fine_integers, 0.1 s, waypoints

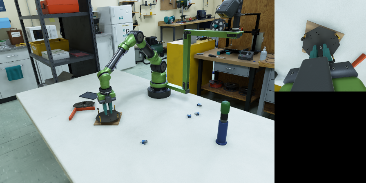R 466 52 56, -2 -7 -100, 97 -25 0, 20. Camera 946 965 590, -56 -73 -38, -77 63 -6
46609,5247,5643,24529,18944,-899,2031

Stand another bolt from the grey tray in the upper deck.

46698,5295,5793,25289,19536,1005,2031
